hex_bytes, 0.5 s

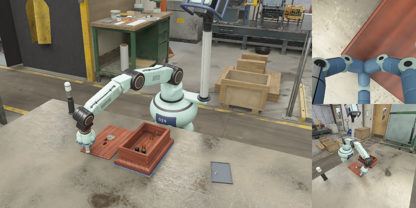R -349 881 1215, -8 94 33, 96 16 -22, 0, tips 0 -7 132, 7 4 132, -7 4 133. Base. Camera 907, 1 45 89, 100 -2 0

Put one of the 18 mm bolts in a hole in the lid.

7F9803818800800800FFF8007BD82785F83A84079F83984D800800800
